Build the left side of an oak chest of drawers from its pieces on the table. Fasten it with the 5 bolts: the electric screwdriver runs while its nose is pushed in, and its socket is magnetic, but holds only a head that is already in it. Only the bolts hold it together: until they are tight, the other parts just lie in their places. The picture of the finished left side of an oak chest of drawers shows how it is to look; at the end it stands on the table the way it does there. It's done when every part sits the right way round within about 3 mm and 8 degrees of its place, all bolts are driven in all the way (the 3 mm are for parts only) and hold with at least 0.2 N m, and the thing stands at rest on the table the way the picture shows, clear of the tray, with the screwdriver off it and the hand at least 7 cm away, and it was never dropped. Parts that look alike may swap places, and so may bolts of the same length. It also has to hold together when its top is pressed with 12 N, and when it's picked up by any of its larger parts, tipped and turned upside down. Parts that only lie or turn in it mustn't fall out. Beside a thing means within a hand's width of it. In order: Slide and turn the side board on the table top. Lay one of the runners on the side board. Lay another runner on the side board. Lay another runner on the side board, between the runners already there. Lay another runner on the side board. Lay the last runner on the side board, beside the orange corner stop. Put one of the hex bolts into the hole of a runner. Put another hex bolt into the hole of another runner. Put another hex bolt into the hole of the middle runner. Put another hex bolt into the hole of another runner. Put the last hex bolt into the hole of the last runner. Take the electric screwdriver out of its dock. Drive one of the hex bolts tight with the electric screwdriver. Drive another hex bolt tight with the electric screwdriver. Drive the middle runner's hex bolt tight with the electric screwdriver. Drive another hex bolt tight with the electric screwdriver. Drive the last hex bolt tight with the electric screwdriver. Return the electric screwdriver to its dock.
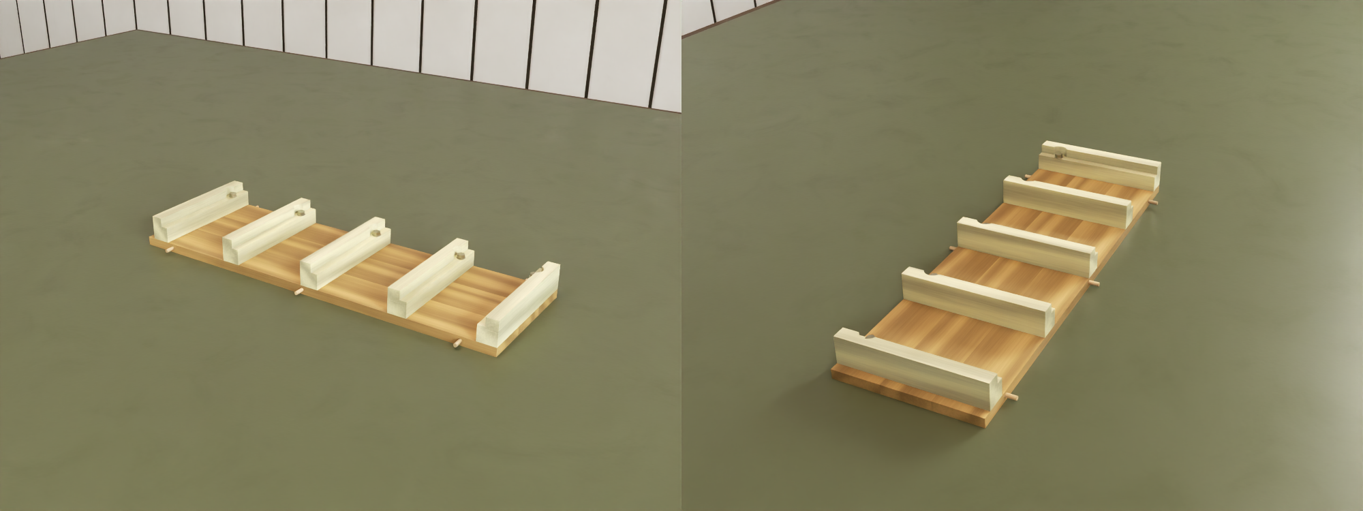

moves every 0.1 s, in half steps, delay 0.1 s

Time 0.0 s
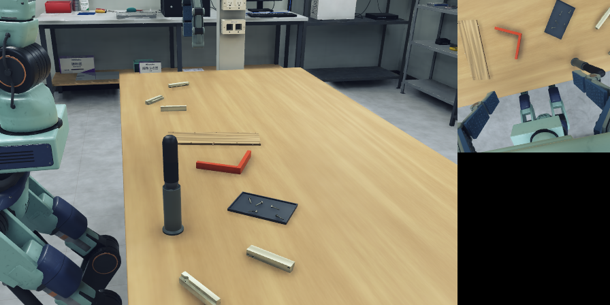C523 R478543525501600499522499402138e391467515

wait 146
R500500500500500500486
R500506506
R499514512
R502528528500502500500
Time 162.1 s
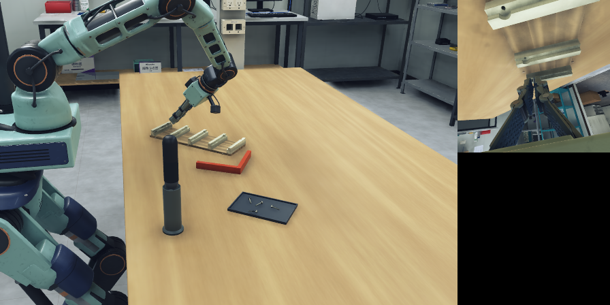C523 R454623620441573535453504412005e466517534

R490502505
R492500505
R494502506
R496504504
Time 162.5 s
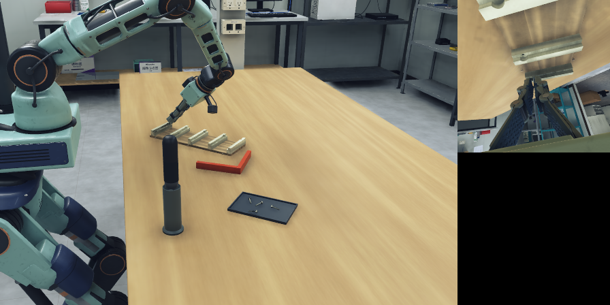C523 R452623622441573535453504412005e465516535

R498506502
R500508500
R502506500
R502504500
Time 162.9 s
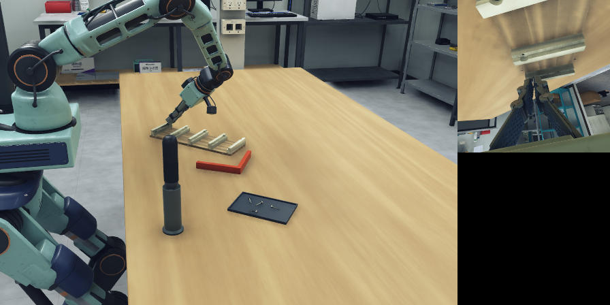C523 R452625622441573535453504412005e466517536

R500504498
R500506498
R500506500
R500506500
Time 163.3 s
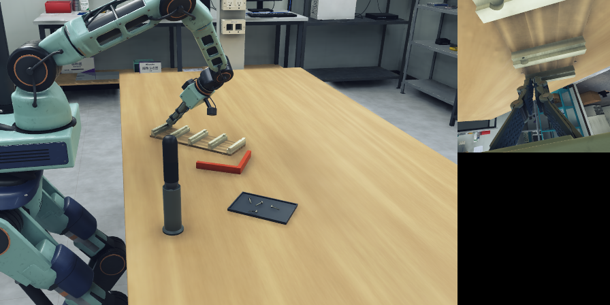C523 R452626622441573535453504412005e466518536

R500506500
R500508500
R500506500
hold
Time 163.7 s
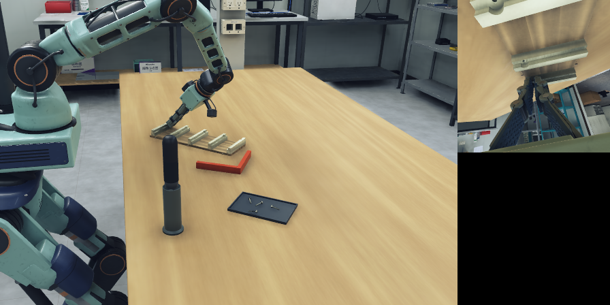C523 R452627622441573535453504412005e466519536

R500500500
hold
hold
hold
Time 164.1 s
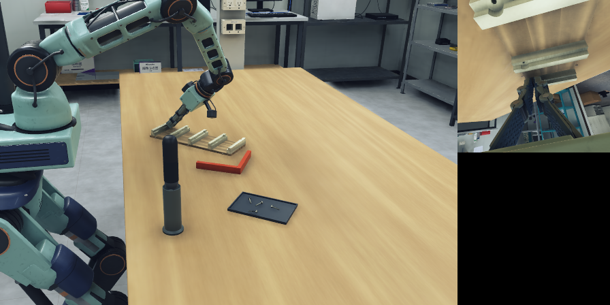C523 R452628622441573535453504412005e466519536

hold
hold
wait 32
R500500500500500500514
R500500500500500500506
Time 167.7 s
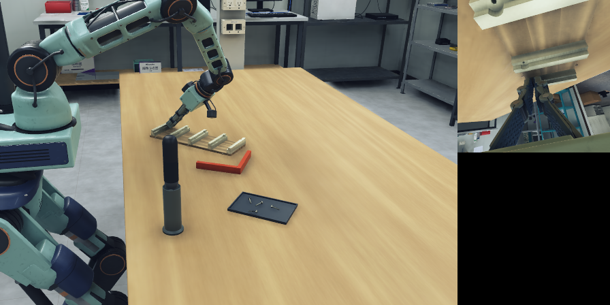C523 R452627622441573535453504412005e466519536

hold
hold
hold
R500490500
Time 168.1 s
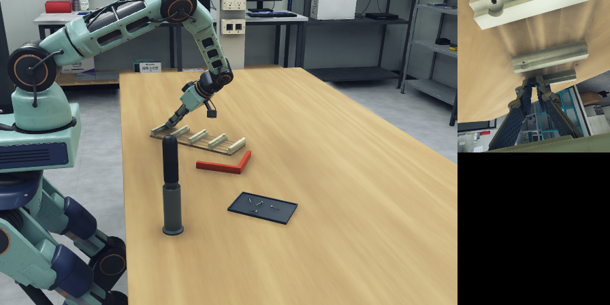C523 R452627622441573535453504412012e466519536

R500476496
R510460479496506494500
R523452460491510487500
R537464435487516481500
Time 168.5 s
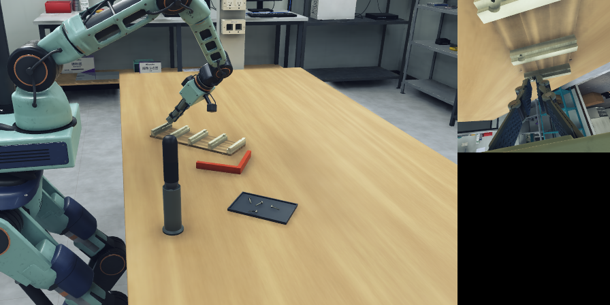C523 R453621619444575535450504413012e464514534

R546486415484520477500e453426460
R551498406480522474500
R549502405476522474500
R549504405476522474500
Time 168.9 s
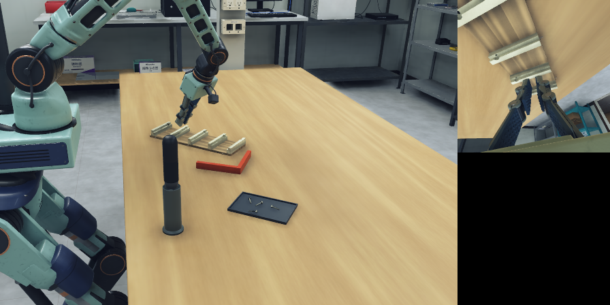C523 R464618601464588532438503422012e454497526

R551504402476522474500
R549502403474520476500
R549502407472522478500
R551500408472522478500e463476517
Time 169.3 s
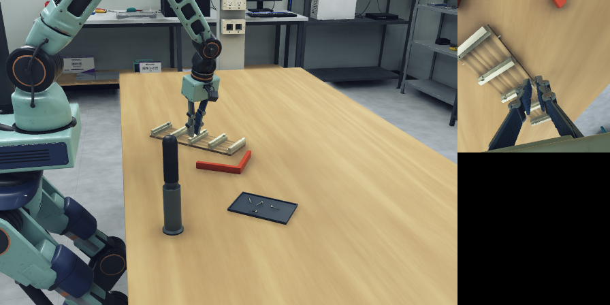C523 R475619579486597519426503433012e442486526

R553498406471522480500
R553498404469522482500
R551500406467520482500
R551502404467520482500
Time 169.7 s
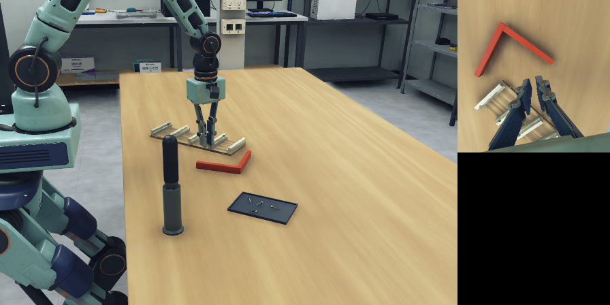C523 R486619559502600499416501446012e435482530

R551502402467522482500
R553502402467522484500
R553500404467522486500
R553500404465522487500e525530542
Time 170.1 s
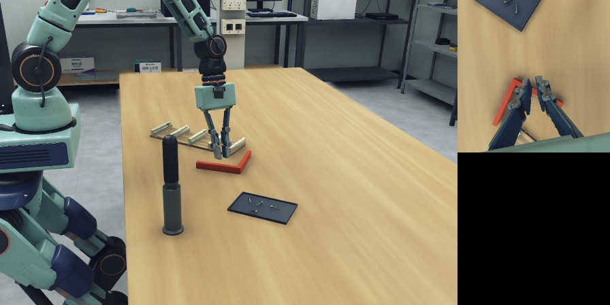C523 R497619537512596476408501460012e434483537

R551500406465520487500
R551502406465520489500
R549502407465520491500
R544512417468518494500
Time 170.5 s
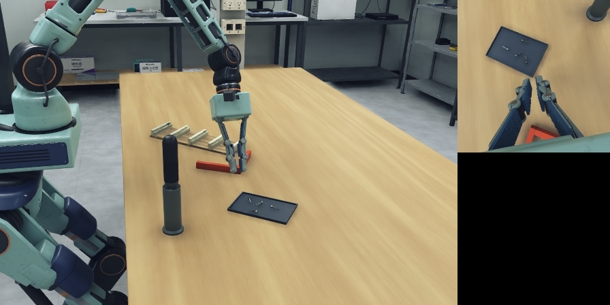C523 R508619516513586451403500475012e441490545

R535522434474514494500
R521530459482508497500
R509530485
R502520498
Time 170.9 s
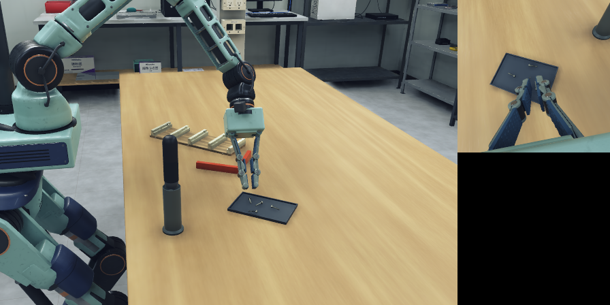C523 R515624504510577437401500484012e449502552

R500506500498498498500
hold
hold
hold
